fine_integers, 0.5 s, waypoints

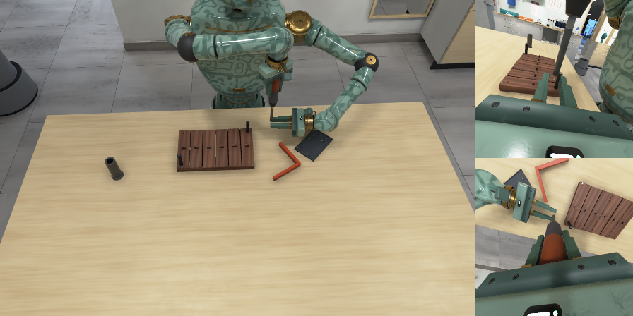R 438 119 295, 1 0 -100, 51 -86 0, 34. L 441 129 122, -9 -99 -8, -100 9 0, 20. Base. Camera 1361 -21 1190, -58 0 -82, 2 100 -1
43843,11920,29485,30302,8238,76,3402,44126,12905,12214,12068,-13093,11046,2019,0,0,0

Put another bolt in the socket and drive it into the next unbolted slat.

44925,10796,30063,30289,8237,12,0,44135,12902,12299,12063,-13083,11045,2019,5,42,-7
